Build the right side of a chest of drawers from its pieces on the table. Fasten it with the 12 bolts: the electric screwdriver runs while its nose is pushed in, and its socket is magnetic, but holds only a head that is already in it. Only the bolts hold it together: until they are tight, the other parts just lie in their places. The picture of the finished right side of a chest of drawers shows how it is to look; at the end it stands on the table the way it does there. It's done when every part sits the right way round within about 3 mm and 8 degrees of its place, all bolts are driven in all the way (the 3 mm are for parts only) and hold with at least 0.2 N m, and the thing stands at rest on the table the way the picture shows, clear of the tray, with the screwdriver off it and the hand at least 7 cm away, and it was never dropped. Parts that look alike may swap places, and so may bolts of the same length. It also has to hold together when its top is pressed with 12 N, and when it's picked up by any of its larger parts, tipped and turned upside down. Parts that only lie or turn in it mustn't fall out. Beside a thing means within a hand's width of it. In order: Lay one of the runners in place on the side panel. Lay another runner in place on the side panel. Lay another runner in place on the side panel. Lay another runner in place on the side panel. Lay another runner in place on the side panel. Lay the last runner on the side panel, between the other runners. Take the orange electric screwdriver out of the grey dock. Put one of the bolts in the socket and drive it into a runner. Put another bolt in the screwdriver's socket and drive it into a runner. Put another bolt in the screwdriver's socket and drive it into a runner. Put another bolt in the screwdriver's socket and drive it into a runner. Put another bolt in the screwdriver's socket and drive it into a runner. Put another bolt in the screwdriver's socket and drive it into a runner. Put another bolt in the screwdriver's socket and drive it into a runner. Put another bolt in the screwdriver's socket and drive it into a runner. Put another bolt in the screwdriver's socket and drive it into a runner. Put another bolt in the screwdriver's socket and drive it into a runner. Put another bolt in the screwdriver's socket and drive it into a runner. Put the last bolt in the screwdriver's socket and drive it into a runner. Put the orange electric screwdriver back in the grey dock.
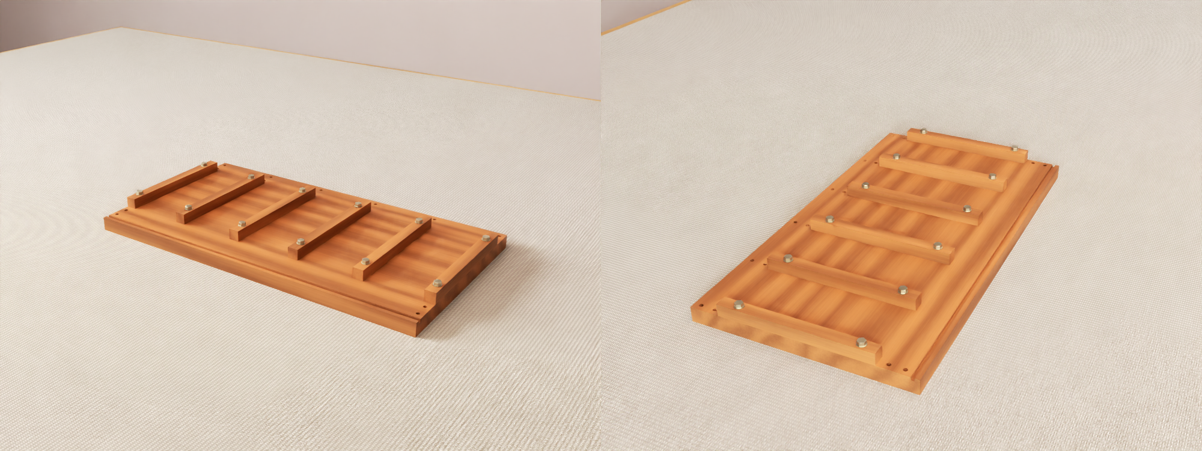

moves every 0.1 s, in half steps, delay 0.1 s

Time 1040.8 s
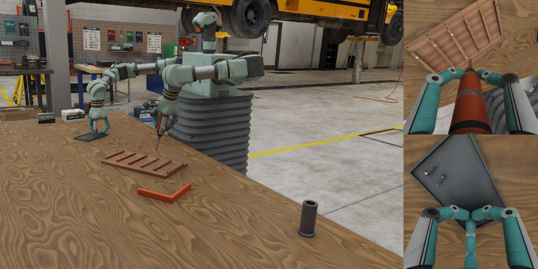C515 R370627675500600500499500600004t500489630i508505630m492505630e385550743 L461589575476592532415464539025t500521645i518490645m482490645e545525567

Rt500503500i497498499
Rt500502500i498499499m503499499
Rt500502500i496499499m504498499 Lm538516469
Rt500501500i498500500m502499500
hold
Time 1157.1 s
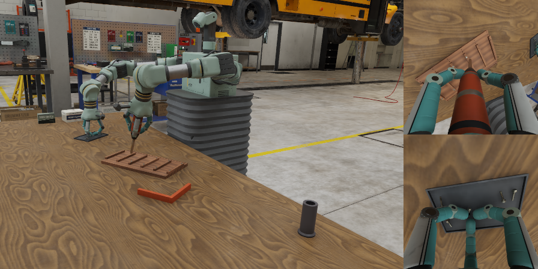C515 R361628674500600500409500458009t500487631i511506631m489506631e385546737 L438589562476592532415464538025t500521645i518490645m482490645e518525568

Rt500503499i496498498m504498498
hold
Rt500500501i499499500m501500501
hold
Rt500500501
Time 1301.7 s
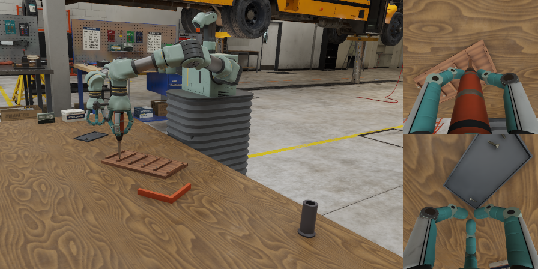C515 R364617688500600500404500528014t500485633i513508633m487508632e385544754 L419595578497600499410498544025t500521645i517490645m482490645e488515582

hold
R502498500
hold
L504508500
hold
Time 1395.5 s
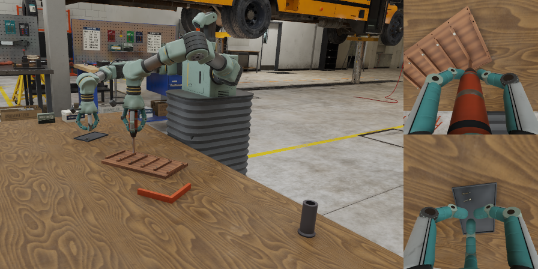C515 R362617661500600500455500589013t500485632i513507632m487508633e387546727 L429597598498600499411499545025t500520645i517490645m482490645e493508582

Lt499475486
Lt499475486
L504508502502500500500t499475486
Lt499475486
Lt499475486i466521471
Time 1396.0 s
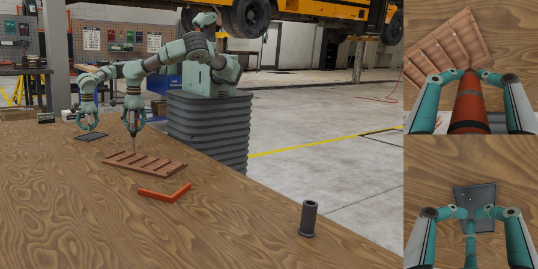C515 R362617661500600500455500589013t500485632i513507632m487508633e387546727 L429597598498600498411499545025t500520645i516489645m482490645e492508582

Lt499475486m539516469
Lt499475486
Lt499475486
Lt499475486
Lt499475486
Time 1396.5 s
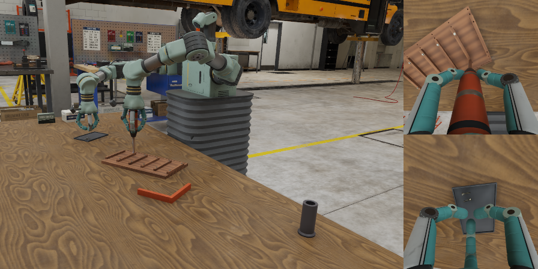C515 R362617661500600500455500589013t500485632i513507632m487508633e387546727 L429597598498600499410499544025t500520645i517489645m482490645e493508582

L502502502t499475486
L504494502t499475486
L504490500t499475486
L506490499506500503500t499475486
L509494493509500507500t499475486m539515469
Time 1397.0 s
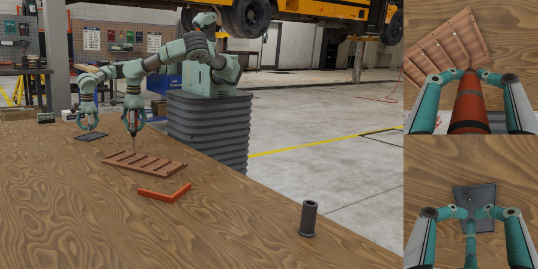C515 R362617661500600500455500589013t500485632i513507632m487508633e387546727 L429596598498600499410499544025t500520645i517489645m482490645e493508582

L513496487515500509500t499475486
L515496485517500512500t499475485i466521470
L516496481521500514500t499475485
L516498481521502514500t499475486
L516498481523502514500t499475486
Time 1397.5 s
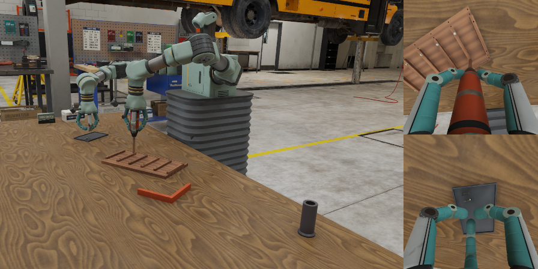C515 R362617661500600500455500589013t500485632i513507632m487508633e387546727 L431596595492599507411490544025t500521645i517490645m482490645e500511577

L518498481523500514500t499475486
L518500479523500514500t499475486
L516500481521500514500t499475485
L514500481519500514500t499475485
L513498485517500512500t499475485
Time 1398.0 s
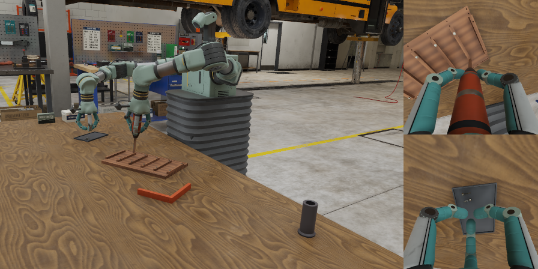C515 R362617661500600500455500589013t500485632i513507632m487508633e387546727 L433596592483596522413475542025t500521645i517490645m482490645e510517572

L511496489515500509500t499475486
L509492491511500507500t499475486
L506486495507500507500t499475485
L504478496506500505500t499475485
L504470500t499475485
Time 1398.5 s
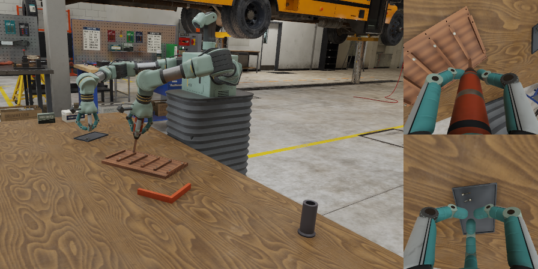C515 R362617661500600500455500589013t500485632i513507632m487508633e387546727 L435597589477593531414466539025t500521645i517490645m482489645e516522569

L502464502t499475485
L500460504t499475485i465521470
L500462504t499475486
L500468502t499475486m538516469
L502478502t499475486
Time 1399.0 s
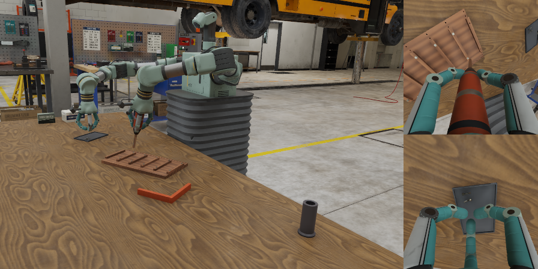C515 R362617661500600500455500589013t500485632i513507632m487508633e387546727 L435591589476592532415465538025t500521645i518490645m483489645e518520569

Lt499475485
Lt499475485
Lt499475485
Lt499475486
Lt499475486
L502496502t499475485
Lt499475485
Lt499475485
Lt499475485
Lt499475485i465520470
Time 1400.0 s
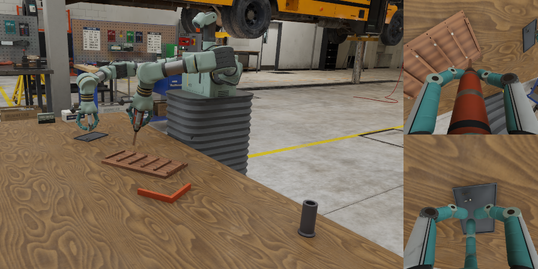C515 R362617661500600500455500589013t500485632i513507632m487508633e387546727 L435589589476592532415465538025t500521645i518490645m482489645e518519569

Lt499475485
Lt499475486
Lt499475486m538517469
Lt499475485
Lt499475485
Lt499475485
Lt499475486
Lt499475486
Lt499475485
Lt499475485
Lt499475485
Lt499475486
Lt499475486
Lt499475485
Lt499475485
Lt499475485
Lt499475485
Lt499475485
Lt499475485
Lt499475485
Lt499475485
Lt499475486
Lt499475486
Lt499475485
Lt499475485
Lt499475485
Lt499475485
Lt499475486
Lt499475486
Lt499475485
Lt499475485
Lt499475485
Lt499475486
Lt499475486
Lt499475485
Lt499475485
Lt499475485
Lt499475486
Lt499475486
Lt499475485
Lt499475485
Lt499475485
Lt499475486
Lt499475486
Lt499475486
Lt499475485
Lt499475485
Lt499475485i464519470
Lt499475486
Lt499475486
Lt499475486
Lt499475486
Lt499475486
Lt499475486
Lt499475485
Lt499475485
Lt499475486
Lt499475486
Lt499475486
Lt499475486
Lt499475486
Lt499475486
Lt499475486
Lt499475486
Lt499475486
Lt499475486
Lt499475486
Lt499475486
Lt499475485
Lt499475485
Lt499475486m537518469
Lt499475486
Lt499475486
Lt499475485m538517469
Lt499475485
Lt499475486
Lt499475486
Lt499475486
Lt499475485
Lt499475485
Lt499475486
Lt499475486
Lt499475486
Lt499475485
Lt499475485
Lt499475486
Lt499475486
Lt499475486
Lt499475486
Lt499475486
Lt499475486
Lt499475486
Lt499475486
Lt499475486
Lt499475486
Lt499475486
Lt499475486
Lt499475486
Lt499475486
Lt499475486
Lt499475486
Lt499475486
Lt499475486
Lt499475486
Lt499475486
Lt499475486
Lt499475486
Lt499475486
Lt499475486
Lt499475486
Lt499475486
R502498502 Lt499475486
R502502502 Lt499475486
R498510498 Lt499475486
R495526492500496500500 Lt499475486
R493536489 Lt499475486
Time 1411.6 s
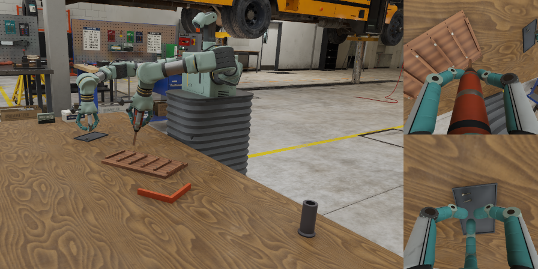C515 R362618661500600500455500589013t500485632i513507632m487508633e387547727 L435589589476592532415465538025t500521645i517490645m482490645e518519569

R493542489500494500500 Lt499475486
R495538492 Lt499475486
R496528496 Lt499475486
R498520500 Lt499475486
Lt499475486
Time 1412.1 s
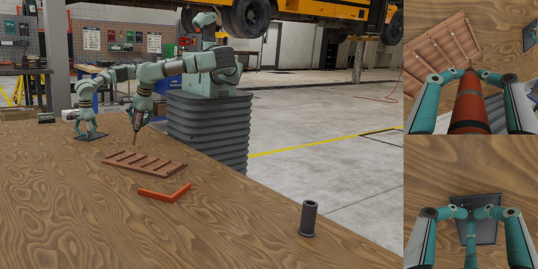C515 R360625659500600501452500588013t500485632i513507632m487508633e389551722 L435589589476592532415465538025t500521645i517490645m482490645e518519569

R502504502t500501500i499500500m501499499 Lt499475486
R502500502t500503499i496498498m504497498 Lt499475486
Rt500505497i494497496m507496496 Lt499475486
Rt500505497i493496496m507496496 Lt499475486
Rt500504498 Lt499475486
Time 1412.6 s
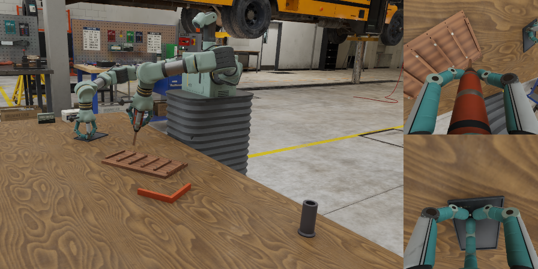C515 R360627659500600501452500588007t500488631i510506631m490505631e389552722 L435589589476592532415465538025t500521645i517490645m482490645e518519569

Rt500503499m503498498 Lt499475486
Rt500501500i498499499m502499499 Lt499475486
Rt500502499i496498498m504499498 Lt499475486
Rm504498498 Lt499475486
Rt500502499 Lt499475486
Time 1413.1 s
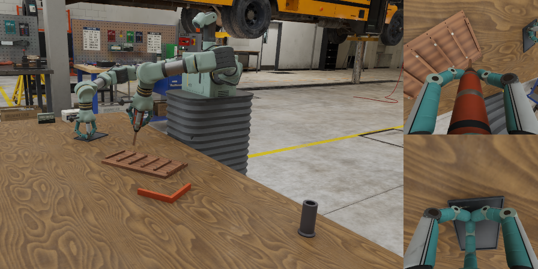C515 R360627659500600501452500588001t500491630i507504630m493503630e389552722 L435589589476592532415465538025t500521645i517490645m482490645e518519569

Rt500503499 Lt499475486
Rm505499498 Lt499475486
Rt500501500i497499499m503500499 Lt499475486
Ri498499500m502500500 Lt499475486
R501498506t500501500 Lt499475486
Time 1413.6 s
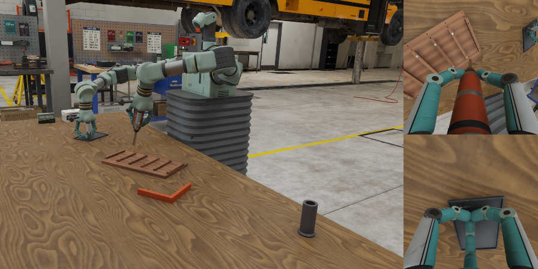C515 R360627659500600501452500588000t500492630i507504630m493503630e389552722 L435589589476592532415465538025t500521645i517490645m482490645e518519569

R501500512i497499499m503499499 Lt499475486
R500502518 Lt499475486
R500502522t500502499 Lt499475486
R500502524 Lt499475486
R500502526 Lt499475486
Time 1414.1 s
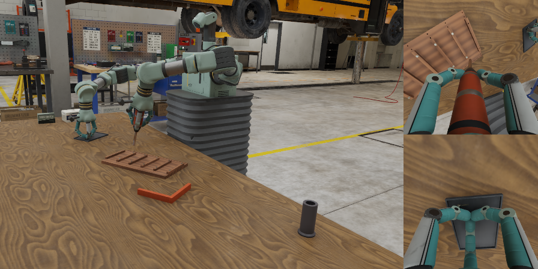C515 R360627660500600500452500588000t500491631i507504631m493503631e388552724 L435589589476592532415464538025t500521645i517490645m482490645e518519569

R500504526 Lt499475486
R500502526 Lt499475486
R500502524 Lt499475486
Lt499475486
Rt500501499i498499499m502499499 Lt499475486
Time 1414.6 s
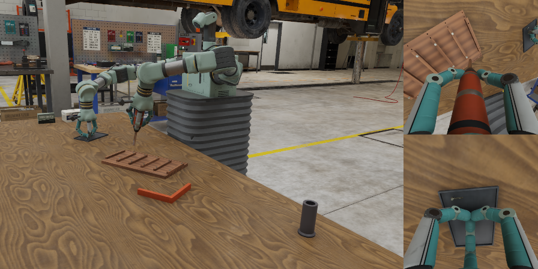C515 R360627664500600500452500588000t500491631i507504631m493503631e387552728 L435589589476592532415464538025t500521645i517490645m482490645e518519569

Rt500501500i499500500m501500500 Lt499475486
Rt500499500i501501500m499501500 Lt499475486
Rt500497500i503502500m497502500 Lt499475486
Rt500495500i504502500m496502500 Lt499475486
Lt499475486i465520471
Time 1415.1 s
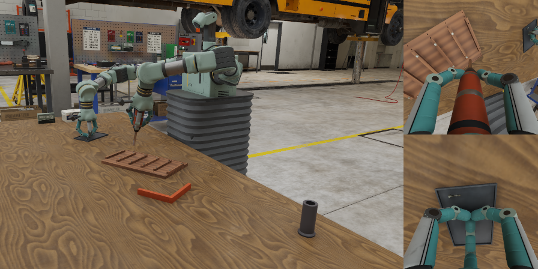C515 R360627665500600500452500588002t500491630i508505631m492504631e387552729 L435589589476592532415465538025t500521645i517490645m482490645e518519569

R504500502 Lt499475486
Rt500497502 Lt499475485i465520470
Lt499475485
R502496502 Lt499475486
R502492504 Lt499475486
R502484504500504500500t500498502 Lt499475486
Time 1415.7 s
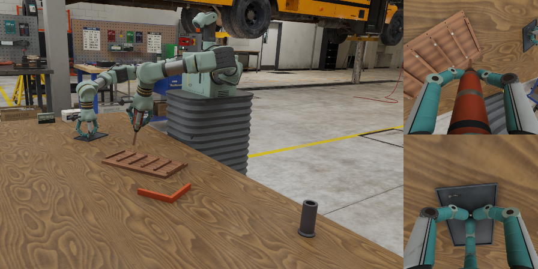C515 R360627665500600500452500588010t500487631i511506631m489505631e387552729 L435589589476592532415465538025t500521645i517490645m482490645e518519569

R504478502500518500500 Lt499475486
R506476501500542500500m499501500 Lt499475485
R510480499500568500500i501501501m499501501 Lt499475485
R512484499500592500500i502501501m499502501 Lt499475486
R514488499500604500500m499501501 Lt499475486
